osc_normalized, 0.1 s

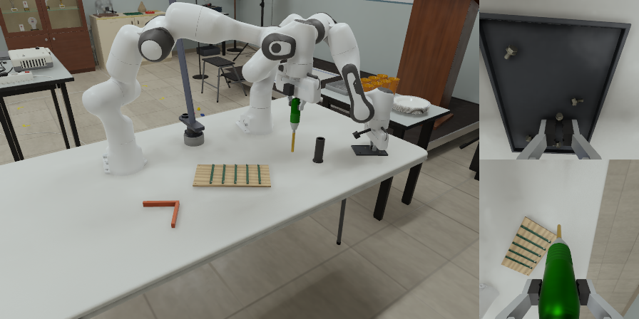R 539 157 334, 1 -2 -100, 100 0 1, 36. L 545 674 15, 0 0 -100, -86 51 0, 7. Camera 1429 -676 786, -73 48 -49, 55 83 0

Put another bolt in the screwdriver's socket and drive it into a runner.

[0.000, 0.000, 0.000, 0.000, 0.000, 0.000, 0.99, 0.000, 0.000, 0.000, 0.000, 0.000, 0.000, 0.90]
